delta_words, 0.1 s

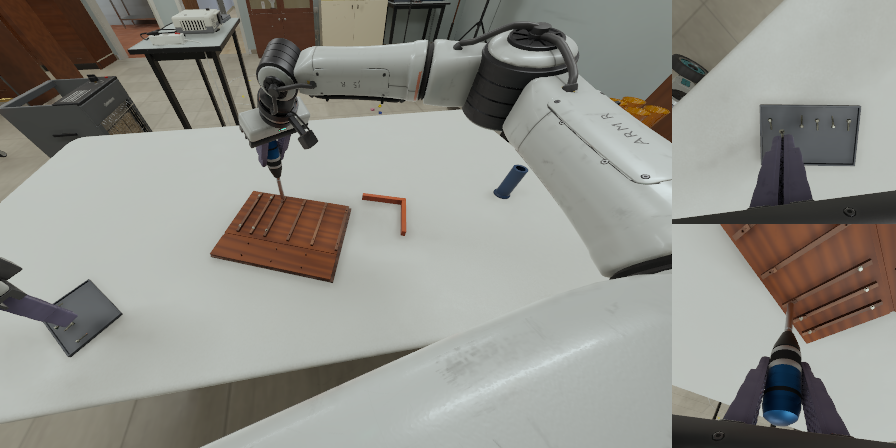R -165 329 497, -33 85 42, -79 0 -61, 37. L -514 436 136, 2 100 1, -92 2 39, 2. Base. Head -20 50. Camera 492, 0 77 64, 100 0 0

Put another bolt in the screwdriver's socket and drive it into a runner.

R down 6 tipaway 0 close 10 L right 17 up 15 away 7 tipaway 1 ccw 6 tipright 4 close 2 B500500500
